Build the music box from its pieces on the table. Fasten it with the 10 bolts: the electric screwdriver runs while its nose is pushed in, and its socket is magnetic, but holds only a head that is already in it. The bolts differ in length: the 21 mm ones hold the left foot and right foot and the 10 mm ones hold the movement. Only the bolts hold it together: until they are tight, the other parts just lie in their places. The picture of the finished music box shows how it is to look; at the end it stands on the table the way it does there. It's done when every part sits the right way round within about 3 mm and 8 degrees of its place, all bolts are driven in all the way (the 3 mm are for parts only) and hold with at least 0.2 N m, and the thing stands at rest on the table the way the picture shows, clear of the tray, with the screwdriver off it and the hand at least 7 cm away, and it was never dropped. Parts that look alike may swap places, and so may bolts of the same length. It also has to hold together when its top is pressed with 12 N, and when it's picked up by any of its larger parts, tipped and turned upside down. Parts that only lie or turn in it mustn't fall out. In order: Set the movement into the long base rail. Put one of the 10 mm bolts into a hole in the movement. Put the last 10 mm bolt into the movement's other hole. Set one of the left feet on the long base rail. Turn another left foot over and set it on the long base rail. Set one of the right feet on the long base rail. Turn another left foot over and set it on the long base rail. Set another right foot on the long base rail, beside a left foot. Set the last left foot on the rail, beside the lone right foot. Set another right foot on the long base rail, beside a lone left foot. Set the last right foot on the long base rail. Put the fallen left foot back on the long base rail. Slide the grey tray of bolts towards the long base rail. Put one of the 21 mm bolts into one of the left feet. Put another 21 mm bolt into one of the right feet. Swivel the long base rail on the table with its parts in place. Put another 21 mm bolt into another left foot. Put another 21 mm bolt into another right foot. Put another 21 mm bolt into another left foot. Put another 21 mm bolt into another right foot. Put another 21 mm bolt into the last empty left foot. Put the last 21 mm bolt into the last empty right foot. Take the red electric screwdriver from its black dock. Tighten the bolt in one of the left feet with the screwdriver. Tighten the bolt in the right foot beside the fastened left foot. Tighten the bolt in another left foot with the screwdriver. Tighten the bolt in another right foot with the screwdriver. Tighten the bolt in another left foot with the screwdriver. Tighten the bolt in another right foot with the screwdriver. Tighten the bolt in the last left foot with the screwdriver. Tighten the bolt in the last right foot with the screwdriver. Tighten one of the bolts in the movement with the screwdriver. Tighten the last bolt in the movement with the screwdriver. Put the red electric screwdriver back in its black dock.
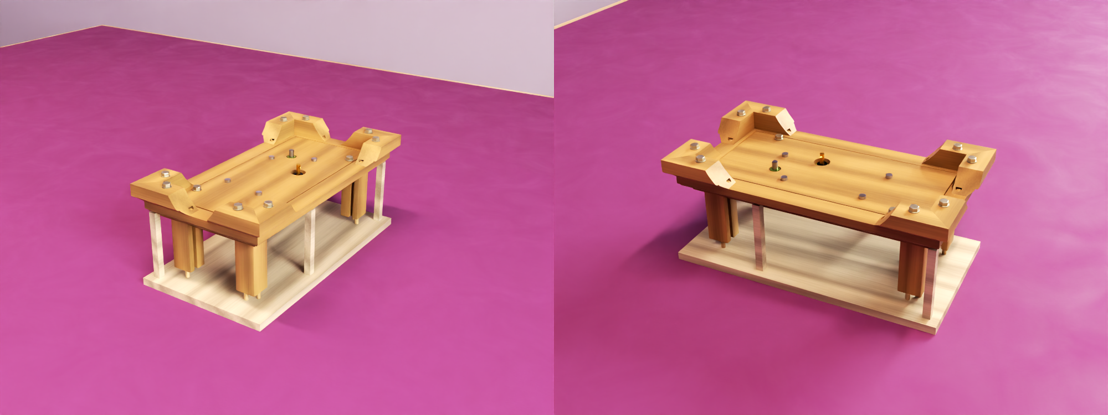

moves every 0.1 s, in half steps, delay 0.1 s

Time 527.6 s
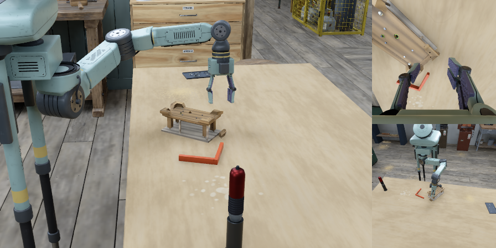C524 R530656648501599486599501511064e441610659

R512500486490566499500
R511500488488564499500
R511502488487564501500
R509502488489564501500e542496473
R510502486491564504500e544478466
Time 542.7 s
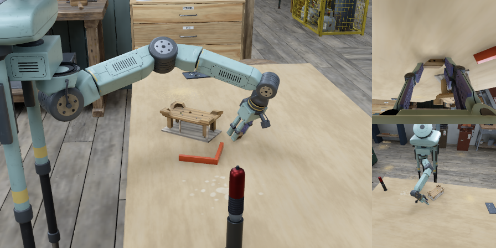C524 R547683634471586541418500443048e479607623

R505508495
hold
R500502500500500500514
R500500500500500498510
R500500500
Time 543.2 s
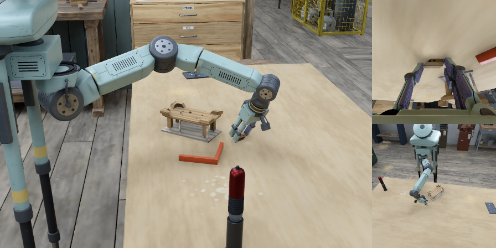C524 R548684633473586543416500446055e479607623

hold
hold
R501490496
R503480495498498500500
R504472493499490498500
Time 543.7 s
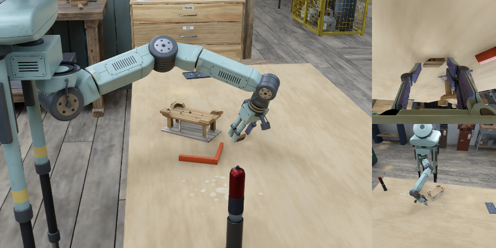C524 R548682633473587542416501446058e479606623

R503474495500482494472
R500484498498472491500
R498494501497466487500
R495502503497464487500
R496502499497462487500
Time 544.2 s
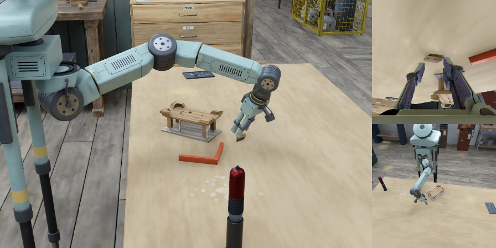C524 R548679632472590533432506427033e478605624

R496502499497462487500
R498502501498462485500
R498502501498464485500
R498500501495464486500
R498500501495464486500
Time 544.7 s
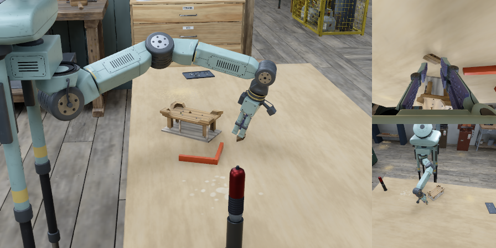C524 R548679632474594522462511408030e475605628

R498502500497464487500
R496502499497462487500
R496500499497462487500
R496500501498462485500
R496502499498462485500
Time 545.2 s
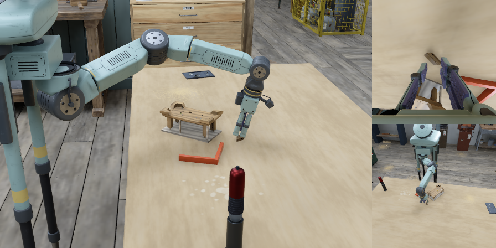C524 R547679632481597511496511401030e470603634

R496502501497464487500e474496529
R496500501495464486500
R498500500495464486500
R498500500497464487500
R498500500497464487500
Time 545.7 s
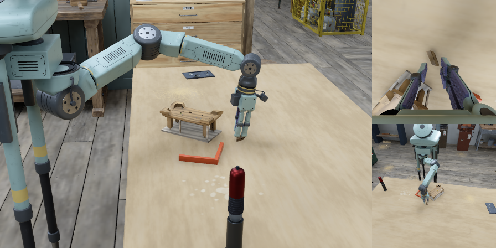C524 R546680632490599504530506405030e464600640

R498502501498464485500e471494524
R497502503497466487500e471504526
R497502503497472489500e475512527
R500500502498484493500
R500500500499494498500
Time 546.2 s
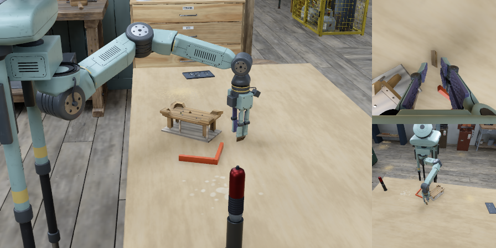C524 R545680633500600500554500416030e457601646

hold
hold
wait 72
R500500500500500500494
R505506503500498500500
R513512507
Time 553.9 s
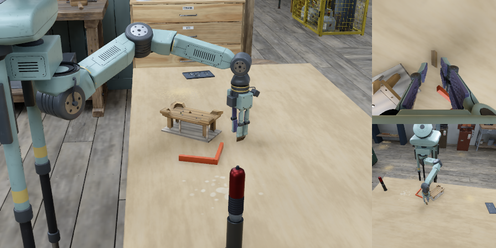C524 R546680633500600500555500416024e458601646

R513518505500498500500
R508520502
R502520500
R498516500
R498510500
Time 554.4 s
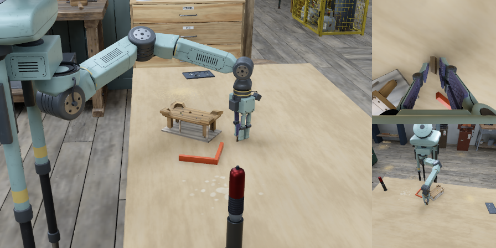C524 R547685634500600500555500417024e460604645

hold
R500502500
R500500500500500500489
hold
hold
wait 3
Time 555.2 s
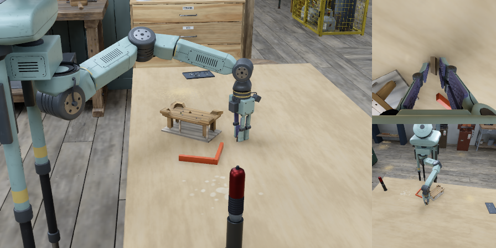C524 R547685634500600500555500417019e460604645

hold
R500500498500500500497
hold
R500500500500500500508
R500500500503500503500
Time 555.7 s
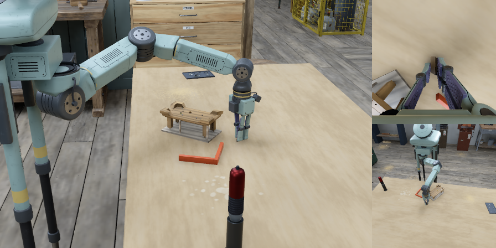C524 R547685634500600500555500417014e460604645

R500502498511500507500
R501502496518500511500
R501500494523500516500
R501500494524500518500
R504500493526500519500
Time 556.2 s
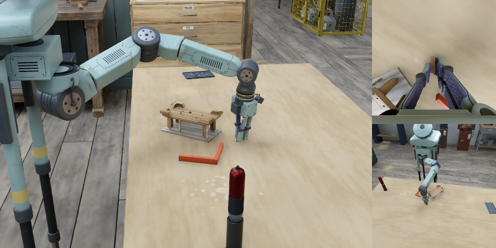C524 R548685633491599513555516418014e467603637

R503500495525500517500
R503498495521500514500
R500498498516500510500
R500500498509500504500
R500500498504500501514
